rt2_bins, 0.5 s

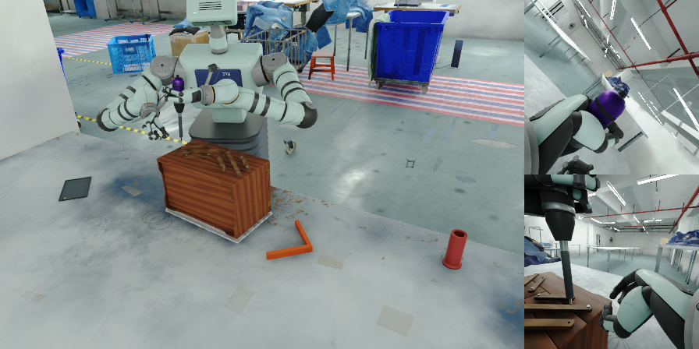R 565 -90 232, 37 64 -67, 93 -26 27, 5, tips 15 27 90, 15 52 91, 6 37 62. L 558 -67 393, -3 -99 17, -100 4 4, 0, tips 11 -38 96, 17 -27 98, 5 -37 69. Base. Camera 1683 390 750, -86 -13 -49, -13 99 -4

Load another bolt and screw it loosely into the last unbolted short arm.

0 127 127 127 117 133 132 239 128 128 128 128 128 128 128 128 128 127 121 113 142 127 134 255 128 128 128 128 128 128 128 128 128 128 128 128
